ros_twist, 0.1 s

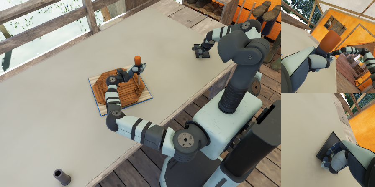R 498 -488 8, -5 5 -100, 68 -73 -7, 2, tips 15 28 90, 15 50 92, 6 36 62, -8 34 55. L 510 5 207, -76 -65 4, -65 76 1, 0, tips 30 -53 86, 17 -31 58, 4 -30 57, -8 -28 52. Base. Camera -74 531 994, 48 -39 -79, -66 -75 -4

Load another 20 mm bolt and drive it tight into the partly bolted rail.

right_twist: {linear: {x: -0.005, y: -0.004, z: -0.013}, angular: {x: 0.00, y: 0.00, z: 0.00}}
right_gripper: {position: 0.002}
right_thumb: {thumb_x: 0.000, thumb_y: 0.000, thumb_z: 0.000}
right_index: {index_x: 0.000, index_y: 0.000, index_z: 0.000}
right_middle: {middle_x: 0.000, middle_y: 0.000, middle_z: 0.000}
right_ring: {ring_x: 0.000, ring_y: 0.000, ring_z: 0.000}
left_twist: {linear: {x: 0.000, y: 0.000, z: 0.000}, angular: {x: 0.00, y: 0.00, z: 0.00}}
left_gripper: {position: 0.001}
left_thumb: {thumb_x: 0.000, thumb_y: 0.000, thumb_z: 0.000}
left_index: {index_x: 0.000, index_y: 0.000, index_z: 0.000}
left_middle: {middle_x: 0.000, middle_y: 0.000, middle_z: 0.000}
left_ring: {ring_x: 0.000, ring_y: 0.000, ring_z: 0.000}
cmd_vel: {linear: {x: 0.000, y: 0.000}, angular: {z: 0.00}}
